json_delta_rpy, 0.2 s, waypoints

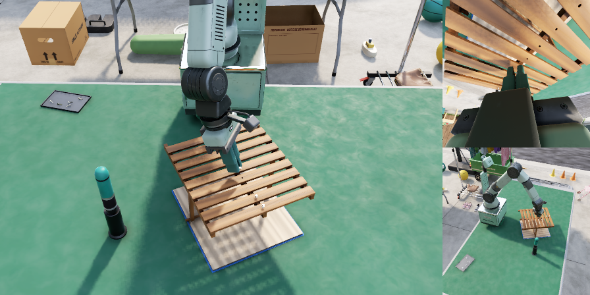R 468 34 204, 11 29 -95, -94 34 0, 6. Camera 1165 22 910, -73 -2 -68, -2 100 0

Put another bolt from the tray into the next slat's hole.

{"arm": {"position": {"x": 0.1, "y": 4.1, "z": -5.6}, "rotation": {"roll": 0.0, "pitch": -0.1, "yaw": 0.1}, "grip": 0.00}}
